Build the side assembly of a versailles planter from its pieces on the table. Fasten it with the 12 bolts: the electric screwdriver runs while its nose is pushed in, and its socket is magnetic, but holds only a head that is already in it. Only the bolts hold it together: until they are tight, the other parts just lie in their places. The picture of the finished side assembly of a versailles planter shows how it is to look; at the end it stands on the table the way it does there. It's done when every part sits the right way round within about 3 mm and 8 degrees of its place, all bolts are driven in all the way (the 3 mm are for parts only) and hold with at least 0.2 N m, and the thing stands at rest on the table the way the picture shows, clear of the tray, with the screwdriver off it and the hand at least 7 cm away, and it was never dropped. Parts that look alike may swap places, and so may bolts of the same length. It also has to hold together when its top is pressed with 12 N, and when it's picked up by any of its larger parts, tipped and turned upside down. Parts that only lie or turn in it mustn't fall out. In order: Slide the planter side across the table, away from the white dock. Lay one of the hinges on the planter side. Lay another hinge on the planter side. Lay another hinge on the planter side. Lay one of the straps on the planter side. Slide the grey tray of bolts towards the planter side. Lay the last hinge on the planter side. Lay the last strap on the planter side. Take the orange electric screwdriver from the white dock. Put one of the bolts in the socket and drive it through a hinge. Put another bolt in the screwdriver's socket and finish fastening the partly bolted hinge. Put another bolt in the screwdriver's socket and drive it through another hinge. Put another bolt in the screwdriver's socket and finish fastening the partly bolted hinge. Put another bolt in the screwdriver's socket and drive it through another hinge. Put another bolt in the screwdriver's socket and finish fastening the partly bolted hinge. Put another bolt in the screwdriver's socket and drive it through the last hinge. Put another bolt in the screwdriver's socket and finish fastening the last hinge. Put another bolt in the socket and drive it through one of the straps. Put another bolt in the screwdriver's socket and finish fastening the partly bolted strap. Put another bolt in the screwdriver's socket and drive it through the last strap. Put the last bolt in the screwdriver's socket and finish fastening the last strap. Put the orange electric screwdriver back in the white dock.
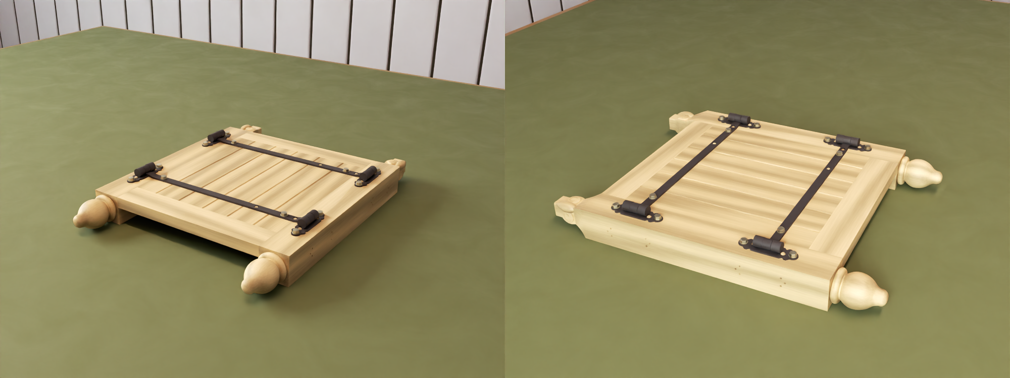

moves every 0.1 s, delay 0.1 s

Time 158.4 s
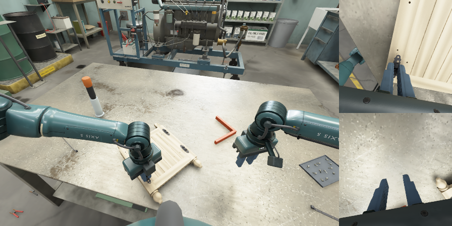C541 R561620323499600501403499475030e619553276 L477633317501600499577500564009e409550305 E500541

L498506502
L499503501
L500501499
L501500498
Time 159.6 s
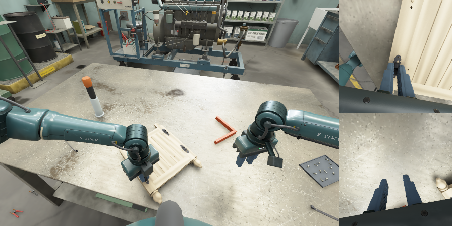C541 R561620323499600501403499475030e619553276 L476636318501600499577500564009e408551305 E500541

hold
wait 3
L501501499499500500510
hold
L500501500
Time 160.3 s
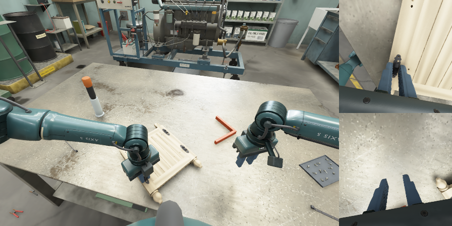C541 R561620323499600501403499475030e619553276 L476636317501600498577500564017e408551305 E500541

Le500497500
hold
hold
L500499500500500500506
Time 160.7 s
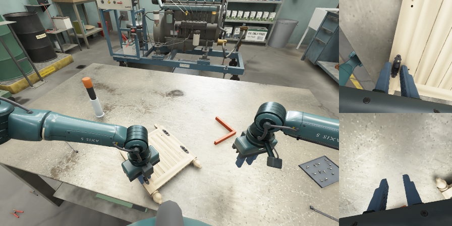C541 R561621323499600501403499475030e619554276 L476637317501600498577500564019e409551305 E500541

L500495500
L500492500500500500507
L500492500
L500493501
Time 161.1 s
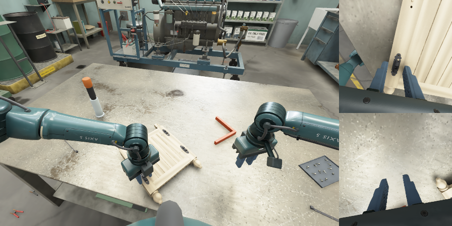C541 R561621323499600501403499475030e619554276 L476635317501600498577500564030e408551305 E500541

hold
hold
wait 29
E495500
E474500
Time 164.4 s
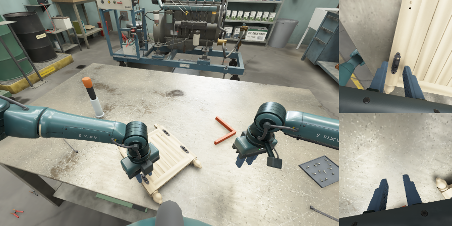C541 R561621323499600501403499475030e619554276 L476633317501600498577500564030e408550305 E500541

E447500
E426500
E427500
E449500
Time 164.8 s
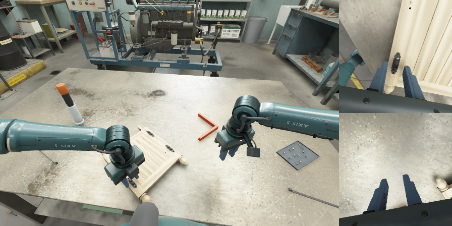C541 R544621333499600501409499458030e609554296 L461633312502600498565500576030e396550289 E490541

hold
hold
hold
hold
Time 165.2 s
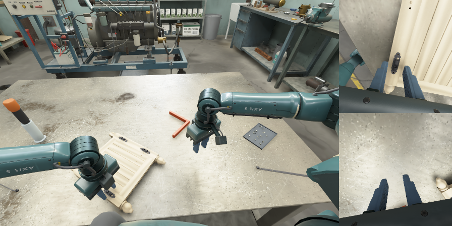C541 R525621339499600500418499443030e596554315 L448633305502600499551500586030e388550270 E480541

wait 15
R502499500500501500500
R508495499
R514492498500504500504
R520491497500511500500
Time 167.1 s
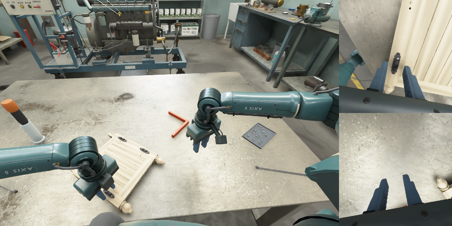C541 R526620339499600500417499444030e597553314 L447633305502600499551500586030e388550270 E480541

R524492496500520500500
R525495496500533500500
R525498496500544500500
R526500496500549500500
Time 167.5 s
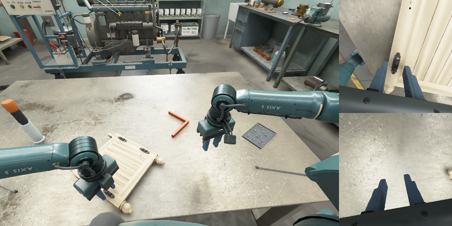C541 R536617338499600501404499471034e605550308 L447633305502600499551500586030e387550270 E480541

R527501495500550500505
R527500495500550500500
R527500495500550500504
R527500496500551500500
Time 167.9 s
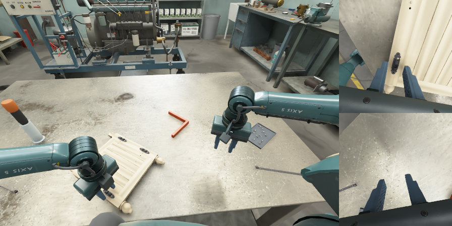C541 R546617337500600501406499534038e612548299 L447633305502600499551500586030e387550270 E480541

R528500496500551500500
R527500496500551500500
R527500495500551500503
R527500496500551500500
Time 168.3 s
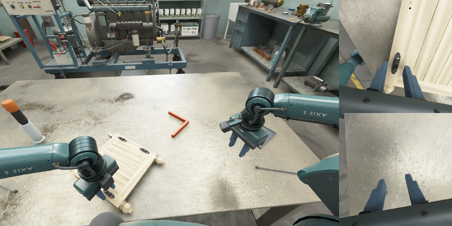C541 R560617335501600501463499593038e619544290 L447633305502600499551500586030e387550270 E480541

R527500496500550500505
R527500496500550500500
R526500496500551500500e507493481
R526500496500551500500
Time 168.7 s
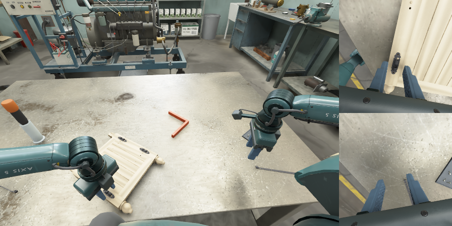C541 R572617333501600500536499593043e623539281 L447633305502600499551500586030e387550270 E480541

R527500496500550500504
R528499496500551500500e505493482
R527500496500551500500
R527500496500551500500
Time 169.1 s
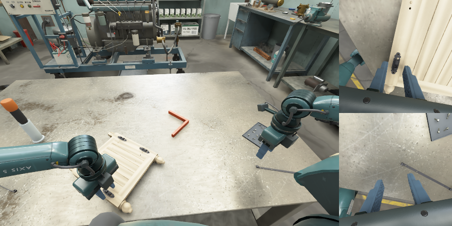C541 R583616330501600500585500552047e625535273 L447632305502600499551500586030e387549270 E480541

R527501495499550500503
R527500496500550500500e503496485
R527500495500550500500
R527500496500551500500
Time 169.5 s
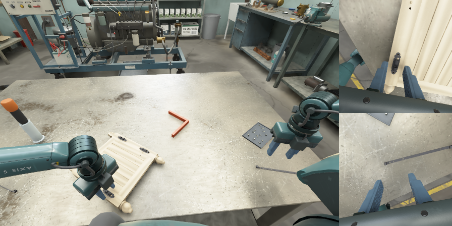C541 R595617327499600499595500470050e626533266 L447633305502600499550500586030e388550270 E480541

R527501495499551500504
R526500496500551499500
R526499495500550499500e501498488
R526499495500548500500
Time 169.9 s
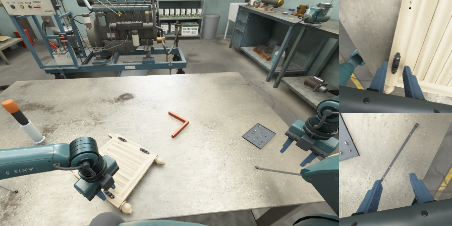C541 R606618325499600499549500413054e627532261 L447634305502600499551500586030e388550270 E480541

R525501496500543500500
R526507496500532500500
R524511496500519500505
R519511497500509500500
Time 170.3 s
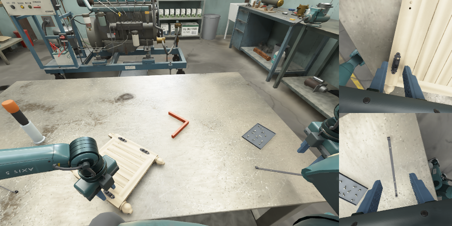C541 R616619324498600500490500401054e627531257 L447634305502600499551500586030e388550270 E480541

R513509498
R506505499500501500497
hold
hold
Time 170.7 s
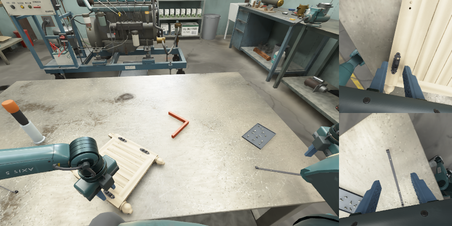C541 R622622323498600500481500402056e627531258 L447634305502600499551500586030e388550270 E480541

hold
hold
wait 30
R500501501500498500503
R499501501500494500500
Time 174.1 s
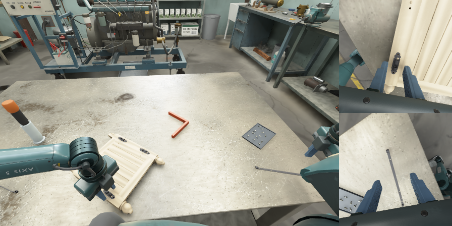C541 R622622323498600500481500402057e627531258 L447634305502600499551500586030e388550270 E480541

R497502501500488500496e500504500
R495503501500480500500
R493504502500472500496
R490504503500464500496
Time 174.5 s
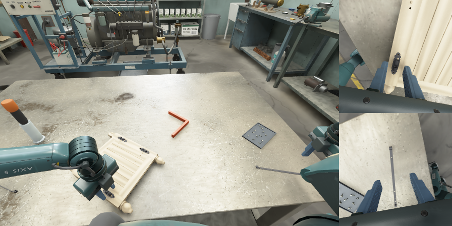C541 R621622323498600500504500400054e627531258 L447633305502600499551500586030e387550270 E480541

R489505503500457500496
R489506503500453500496
R488507503501452500496e500505505
R487507503501451500496
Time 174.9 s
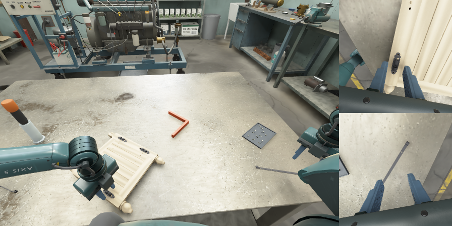C541 R617625324499600499563500422046e627531261 L447633305502600499550500586030e387550270 E480541

R488506504500451500496
R489506503500451500495
R488507504500451500500
R488507503500451500496e499505507
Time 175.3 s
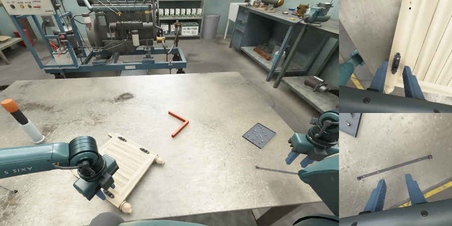C541 R613628326500600499599500483038e627533264 L447633305502600499551500586030e387550270 E480541

R488507503500451500500 Le500498500
R488506503500451500497e499505507
R488506504500451500500
R488507504500451500496
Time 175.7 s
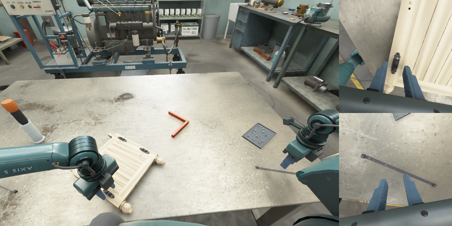C541 R608630328501600499585500553031e626533268 L447633305502600499551500586030e387549270 E480541

R489506503500452500500
R489507502500456500497
R490509503500462500500
R494517502500476500500
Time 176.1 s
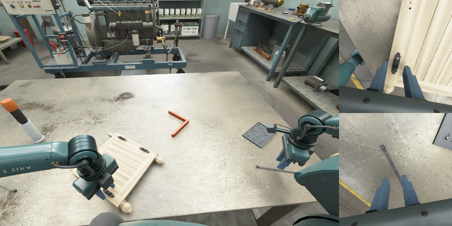C541 R603633330501600500533499594024e625535271 L447632305502600499551500586030e387549270 E480541

R498524500500490500500
R500522499500497500500
R500516500
R500511500
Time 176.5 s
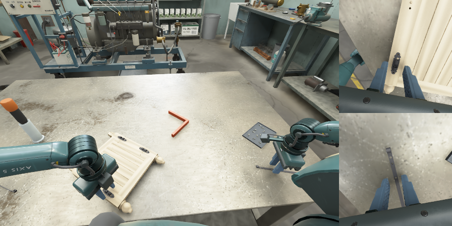C541 R601641331501600500517500598024e624538276 L447632305502600499551500586030e387549270 E480541

R500509500
hold
hold
hold
hold
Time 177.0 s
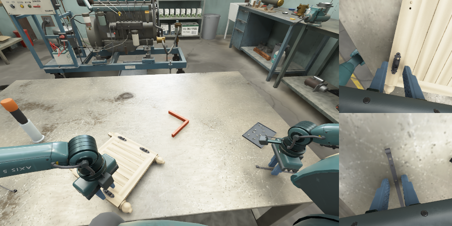C541 R602644331501600500518500598024e624539278 L447632305502600499551500586030e387549270 E480541

hold
hold
R500503500500500501476
hold
R500502500
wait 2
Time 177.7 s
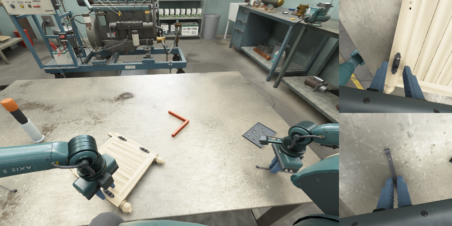C541 R602644331501600500518500598008e624539278 L447632305502600499551500586030e388549270 E480541

hold
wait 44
R499497500 L499496499
R498490500 L497490498
R496477501 L492483496
